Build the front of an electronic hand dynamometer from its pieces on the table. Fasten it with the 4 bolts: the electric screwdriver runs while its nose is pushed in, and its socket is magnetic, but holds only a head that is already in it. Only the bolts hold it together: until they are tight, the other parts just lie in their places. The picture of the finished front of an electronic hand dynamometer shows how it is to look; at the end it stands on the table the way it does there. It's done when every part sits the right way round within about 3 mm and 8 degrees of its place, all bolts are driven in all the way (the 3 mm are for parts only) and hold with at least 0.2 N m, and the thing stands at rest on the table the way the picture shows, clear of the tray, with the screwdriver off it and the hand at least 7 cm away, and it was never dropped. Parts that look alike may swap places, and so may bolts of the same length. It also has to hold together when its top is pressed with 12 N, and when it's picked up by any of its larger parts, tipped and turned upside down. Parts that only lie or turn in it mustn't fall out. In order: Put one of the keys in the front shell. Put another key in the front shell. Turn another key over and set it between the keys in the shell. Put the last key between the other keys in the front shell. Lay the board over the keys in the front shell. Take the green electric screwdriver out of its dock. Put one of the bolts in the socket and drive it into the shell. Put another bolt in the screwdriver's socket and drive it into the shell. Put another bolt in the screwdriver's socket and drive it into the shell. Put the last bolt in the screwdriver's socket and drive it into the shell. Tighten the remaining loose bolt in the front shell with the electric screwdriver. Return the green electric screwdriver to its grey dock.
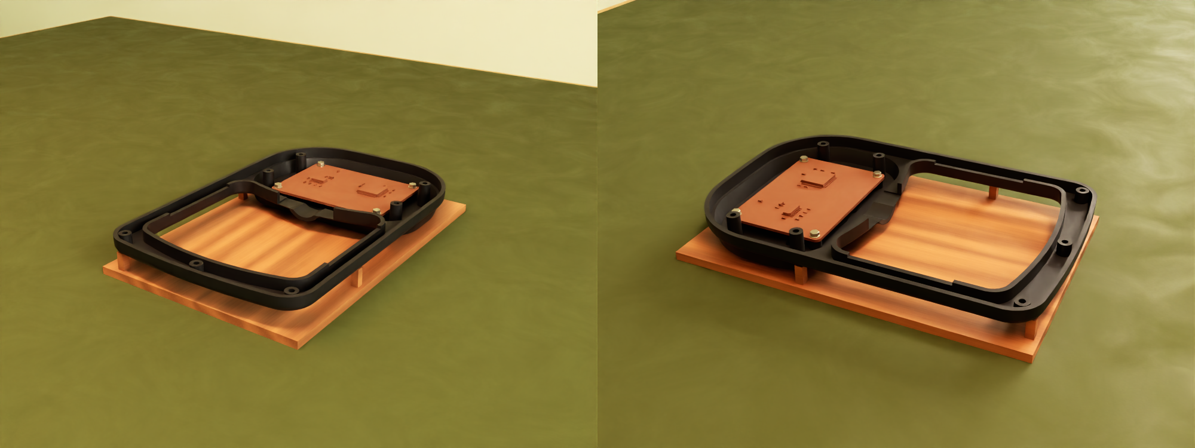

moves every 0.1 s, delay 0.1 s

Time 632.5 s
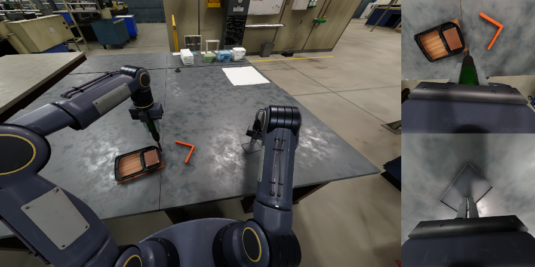C546 R583668390500600501410500544004e560565328 L449603356500600499600500502030e420544283 E491546

R501501494
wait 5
R500501498500500500506
hold
hold
R500501499
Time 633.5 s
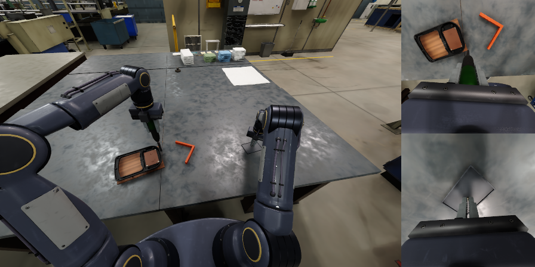C546 R583668388500600501410500543004e560564327 L449603356500600499600500502030e420544283 E491546

hold
hold
hold
R500498499
R500497499
R499496499
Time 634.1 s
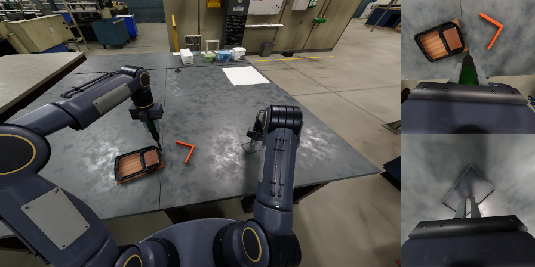C546 R583668388500600501410500543010e560564328 L449603356500600499600500502030e420544282 E491546

R499495499
hold
hold
hold
hold
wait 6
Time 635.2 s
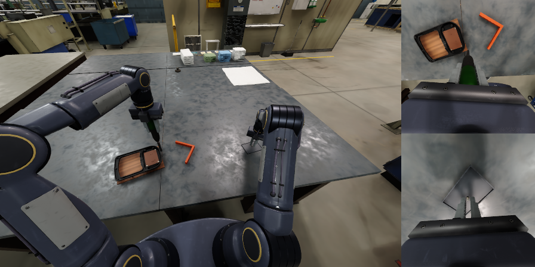C546 R583667388500600501410500543010e560563327 L449603356500600499600500502030e420544282 E491546

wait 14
R501499500
R502500503
R503500504
R502500503
R501500500
R500502499
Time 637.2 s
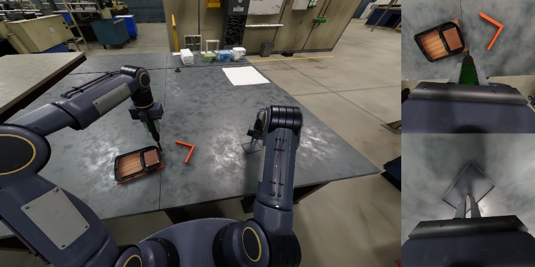C546 R584667390500600500410500544010e561565328 L449603356500600499600500502030e420544282 E491546

R500503499
R500503500
R500502500
R499501499
hold
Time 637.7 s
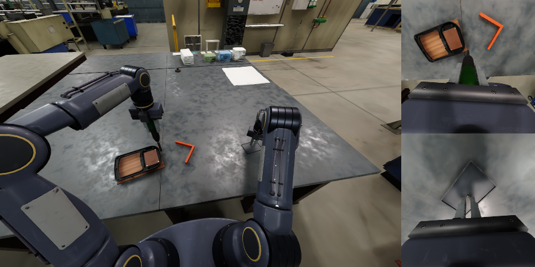C546 R585669390500600500410500543010e561566329 L449603356500600499600500502030e420544282 E491546

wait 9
R500499499
hold
hold
hold
hold
hold
hold
R500499499500500500490
hold
hold
hold
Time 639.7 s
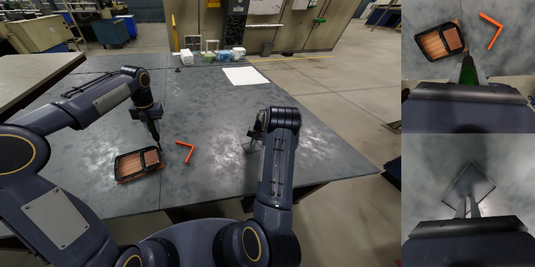C546 R584669390500600500410500543006e561566329 L449603356500600499600500502030e420544282 E491546

hold
hold
hold
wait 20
R499495499
R498484499500501502500
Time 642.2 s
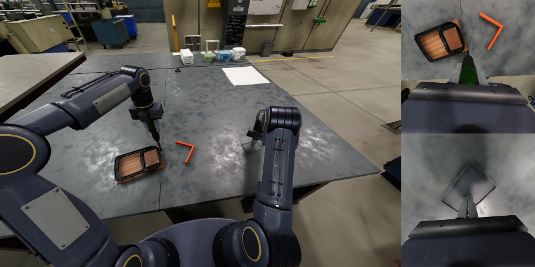C546 R584669390500600500410500543002e561566329 L449603356500600499600500502030e420544282 E491546

R493474497499504505500
R480469493498507510500
R466470490497510513500
R455476488496511515500
R448483487495511516500
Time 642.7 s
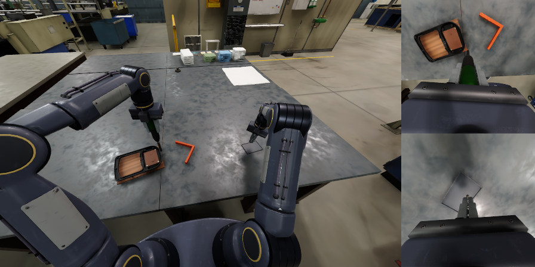C546 R576657387487599499415490552002e562559323 L449603356500600499600500502030e420544283 E491546

R447487487494511516500
R448490487494511516500
R448492487493511515500
R448494486493510515500
R447496486492510515500
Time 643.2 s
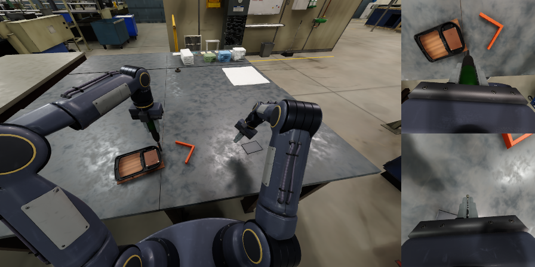C546 R548650381459591494434475570002e561554319 L449603356500600499600500502030e420544283 E491546

R448496486491510515500e494500502
R448496485491509515500
R448496485491509515500
R449497485490508515500
R447497485490508515500
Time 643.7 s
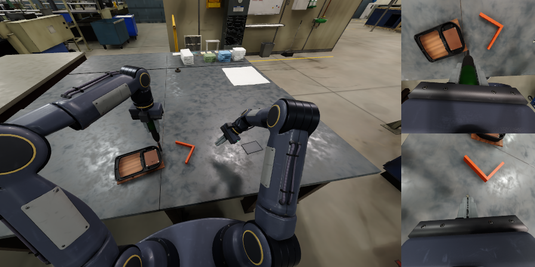C546 R520649373434574490455472585002e559554319 L449603356500600499600500502030e420544283 E491546

R449497486490507515500
R449498485489507515500
R450499486488507514500
R450499487488506514500 L502498500500496500500
R451499486488505515500e489518516 L507497502500485500500
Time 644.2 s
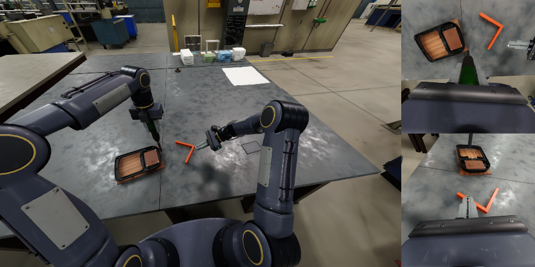C546 R492648366415551487474482595002e556558324 L449603356500600499600500502030e420544283 E491546

R451501486487505514500 L511497504500475500500
R452501486488504513500 L512497504501472500500
R457500488491503511500 L512497504501473500500
R464500490495501506500 L512498504500472500500
R474500493 L510501503500475500500
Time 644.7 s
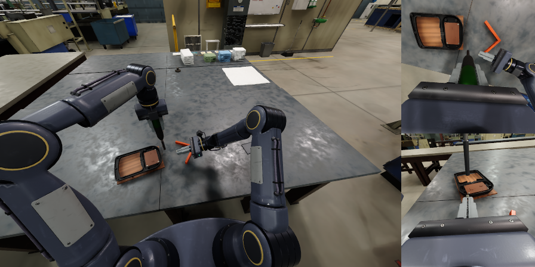C546 R466648359404526485484498599002e550569332 L454602358500600500591500542030e425544285 E491546

R489500497 L506507501501484500500
R498499498 L503509499501492500500
hold
hold
hold
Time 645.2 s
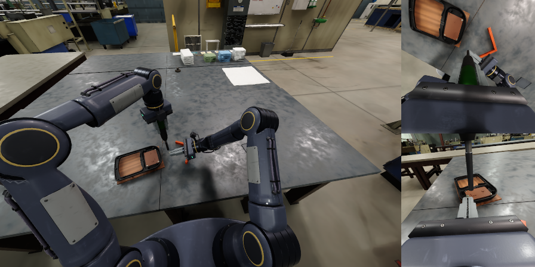C546 R459648357404524485484500599002e547570333 L457605359500600500576500565030e427544286 E491546

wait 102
R499499500
R497498502
R496497503
R496496503
R497495503
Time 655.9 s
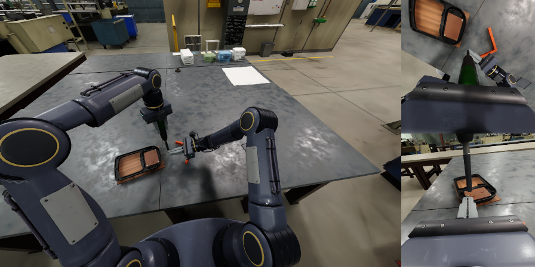C546 R458648358404524485484500599002e547570333 L457605359500600500576500564030e427544286 E491546

R498494502
R499495500
R499496499
R500497499
R500497499
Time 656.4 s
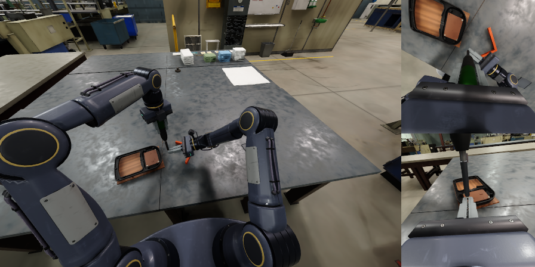C546 R457646359404524485484499599002e546569333 L457605359500600500576500564030e427544286 E491546

R500497499
R500497499
R500498499500500501500
R500498499
hold
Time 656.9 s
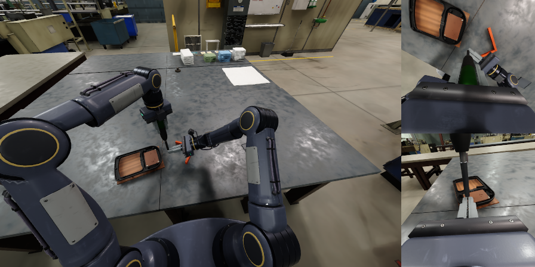C546 R457645359404524485484499599002e546569332 L457605359500600500576500564030e427544286 E491546

hold
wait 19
L501501499500507500500
L501500499500514500500
L500500499500518500500
L500500499500519500500
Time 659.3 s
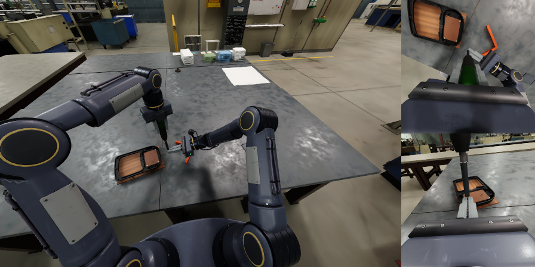C546 R457645359404524485484499599002e546569332 L457605359500600500584500554030e427544286 E491546

L500500499500519500500
L501500499500519500500
L501500499500519499500
L501500499500518499500
L501500499500519500500
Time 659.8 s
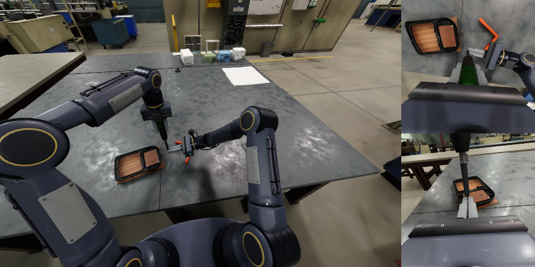C546 R457645359404524485484499599002e546569332 L457605359500600500598500521030e425545287 E491546

L501500499500518500500
L500500499500518499500
L500500499500518499500
L501500499500519500500e494505504
L501500499500519500500
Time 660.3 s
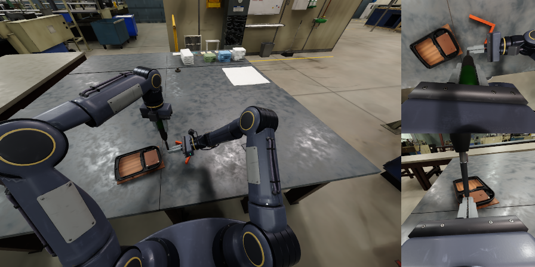C546 R457645359404524485484499599002e546569332 L457605359500600500599500487030e424546288 E491546

L500500499500518499500
L500500499500518499500
L501500498500518500500
L501500498500518500500
L500499499500518500500
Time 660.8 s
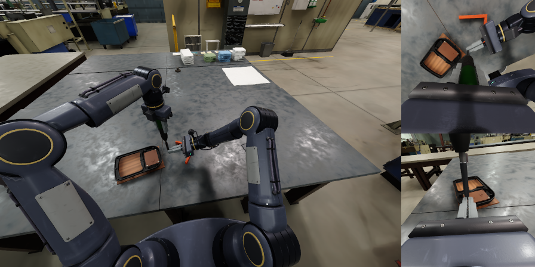C546 R457645359404524485484499599002e546569332 L457605359500600500589500454030e422547289 E491546

L500499499500518499500
L500500499500512499500
hold
hold
hold
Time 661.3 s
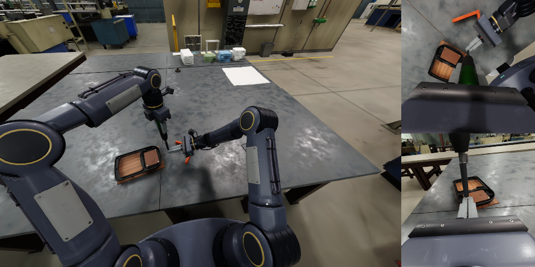C546 R457645359404524485484499599001e546569332 L457605359501600499577499436030e421548289 E491546

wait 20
R501499499
R501501499
R500503498
R500505496
R499506495
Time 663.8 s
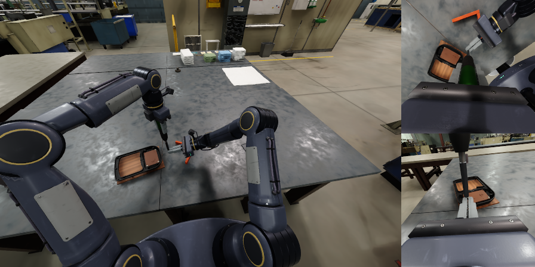C546 R457646359404523485484499599002e546570333 L457605359501600499577499436030e421548289 E491546

R498506495
R497505495
hold
hold
hold
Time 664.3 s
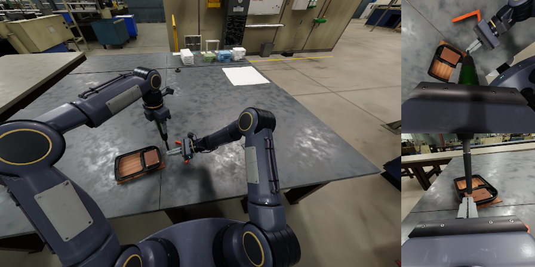C546 R455649357404524485484499599002e546571334 L457605359501600499577499436030e421548289 E491546

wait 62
R501499500
R503498502
R504497503
R504496503
R503495502
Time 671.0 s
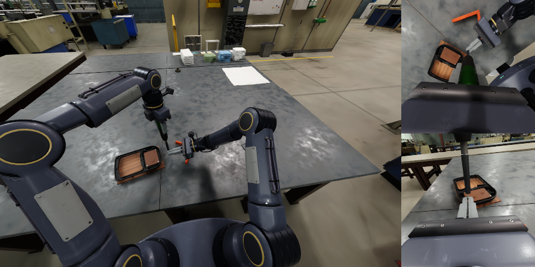C546 R457648358404524485484500599002e546571334 L457605359501600499577499436030e421548289 E491546

R502494501
R501494500
R500496499
R500497498
R501497499
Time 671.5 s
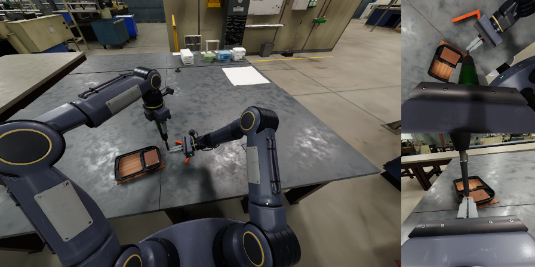C546 R457646359404524485484499599002e547570333 L457605359501600499577499436030e421548289 E491546

R501497499
hold
hold
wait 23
R500498500 L501499499500498500500
L500499499500491500500
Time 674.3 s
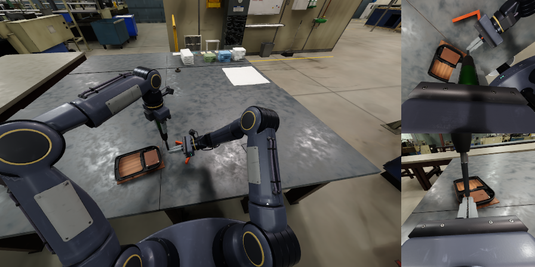C546 R457645359404524485484499599002e547569332 L457605359501600500577499436030e421548289 E491546

L500499498500484500500
L500499498500482500500
L501499499500481500500
R501499499 L501499499500482500500
L501499499500482500500
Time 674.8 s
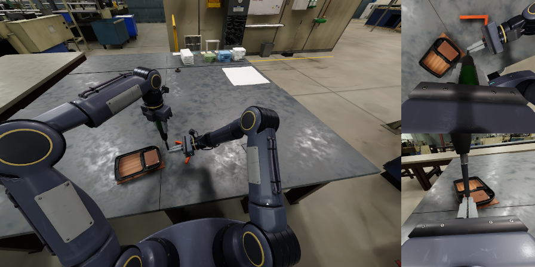C546 R457645359404524485484499599002e547569332 L457605359500600500593500462030e422547288 E491546

L500498498500482500500
L500498499500482500500
L500498499500481500500
L500498499500481501500
L500498499500482501500
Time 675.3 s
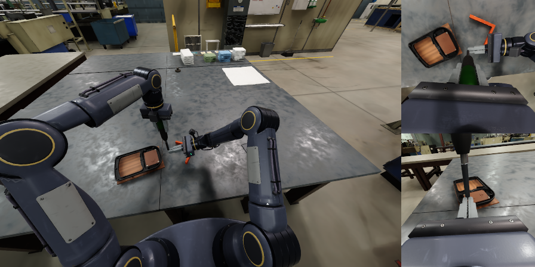C546 R457645359404523485484499599001e547569332 L457605359501600500600499496030e424546287 E491546

L500498499500482500500
L500498499500482500500
L500498499500482501500
L500498498500481501500
L500498498500482500500
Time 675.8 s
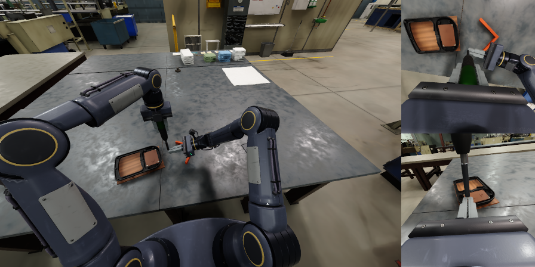C546 R457645359404523485484499599001e547569332 L457605359501600500595499530030e425545287 E491546

L499498498500482500500
L500498499500482501500e500501502
L500498499500481501500
L499499499500484500500
L499498499500491500500
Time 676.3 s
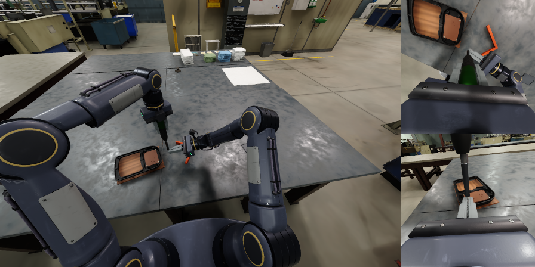C546 R457645359404523485484499599001e547569332 L457605359501600500579499561030e426544286 E491546

L500498498
hold
hold
hold
hold
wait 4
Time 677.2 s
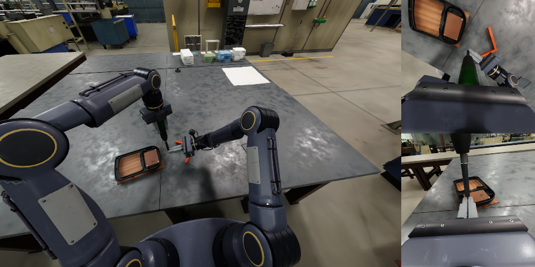C546 R457645359404524485484499599001e547569332 L457605359501600500576499565030e426544286 E491546

hold
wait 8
L500498499499500501500
hold
hold
hold
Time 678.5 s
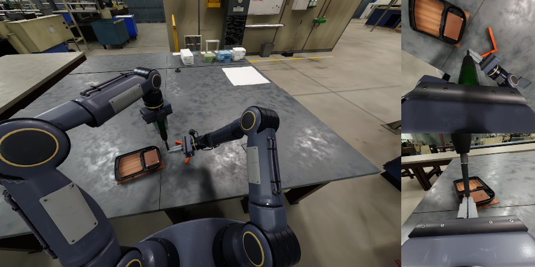C546 R457645359404524485484499599001e547569332 L457605359501600500576499565030e426544286 E491546

hold
hold
L500499499500506501500
L500499499500513501500
L499499499500516500500
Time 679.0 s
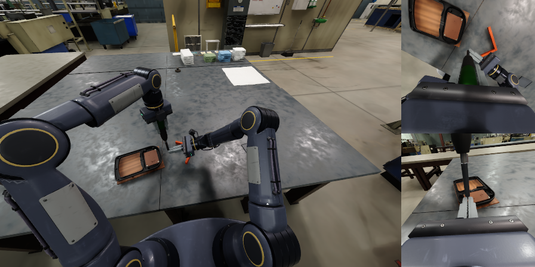C546 R457645359404524485484499599001e547569332 L457605359501600500579499562030e426544286 E491546

L499499499500517500500
L500498498500517501500
L500498499500517501500
L500498499500517501500
L500499499500518501500
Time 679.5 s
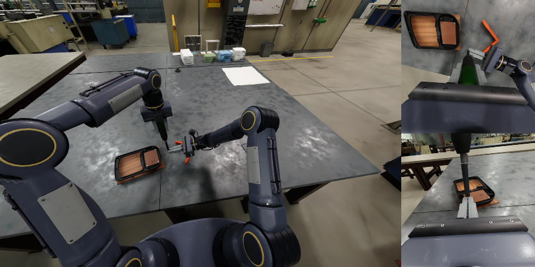C546 R457645359404524485484499599002e547569332 L457605359501600500594499534030e425545287 E491546

L500499499500518501500
L500499499500517500500
L500499499500516500500
L500498498500517501500
L500498498500511501500
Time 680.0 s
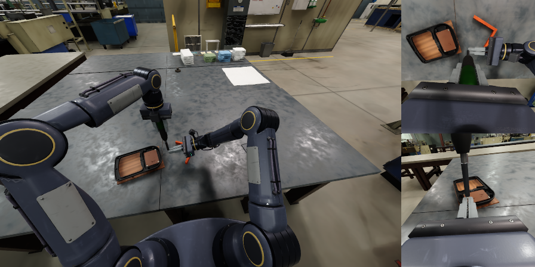C546 R458645359404524485484499599002e547569332 L457605359501600500600499502030e424546287 E491546

L500498499500504500500
L500499499
hold
hold
hold
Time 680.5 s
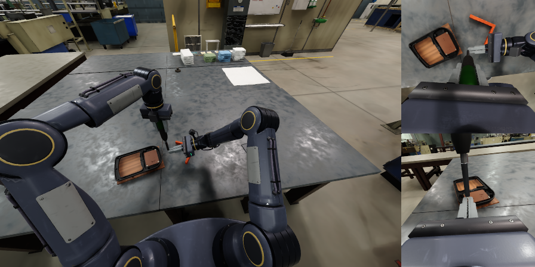C546 R458645359404524485484499599001e547569332 L457605359501600500600499492030e423546288 E491546

hold
hold
hold
hold
hold
hold
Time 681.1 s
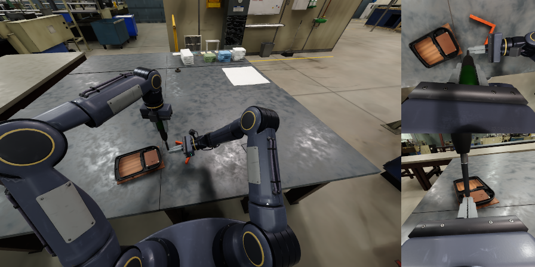C546 R458645359404524485484499599001e547569332 L457605359501600500600499492030e423546288 E491546

hold
hold
hold
hold
hold
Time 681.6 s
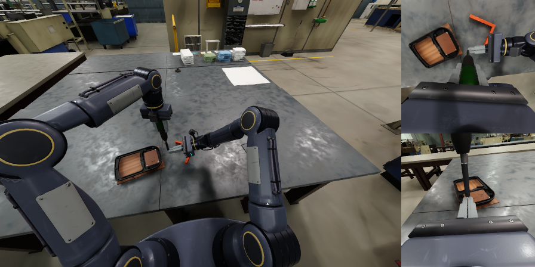C546 R458645359404524485484499599001e547569332 L457605359500600500600500492030e423546288 E491546

hold
hold
hold
hold
hold
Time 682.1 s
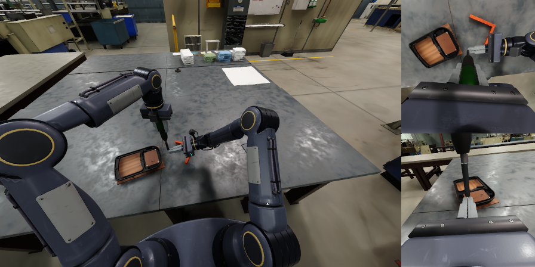C546 R457645359404524485484499599001e547569332 L457605359501600500600499492030e423546288 E491546

hold
hold
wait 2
R500498499
L500498499500494500500
L500498499500487500500
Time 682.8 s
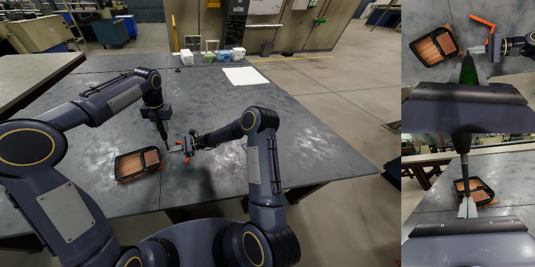C546 R457645359404524485484499599001e547569332 L457605359501600500600499493030e423546288 E491546

L500499499500482500500
L500499499500481500500
L501499499500482500500
L501499499500482501500
L500499499500482500500
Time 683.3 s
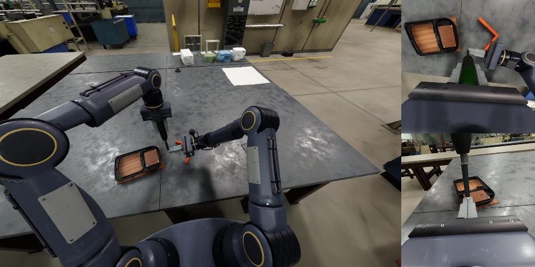C546 R458645359404524485484499599000e547569332 L457605359501600499597500526030e425545287 E491546

L500499499500482500500
R500500499 L501498499501482499500
R500499499 L500498499500503500500
hold
hold
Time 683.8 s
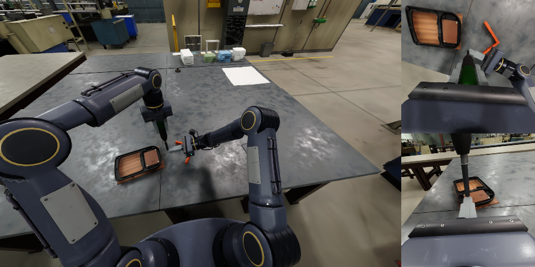C546 R458645359404524485484499599000e547569332 L457605359500600499591501540030e426544287 E491546

hold
hold
hold
hold
R500500499500500500514
R500500499500500500513
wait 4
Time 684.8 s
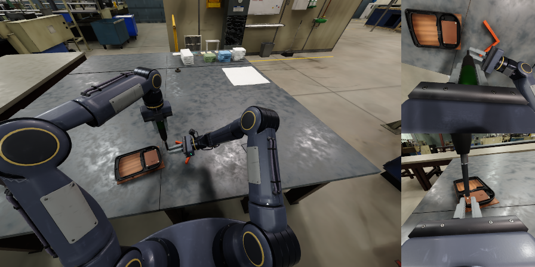C546 R457645359404524485484500599013e547569332 L457605359500600499592500540030e426544287 E491546

hold
hold
hold
hold
hold
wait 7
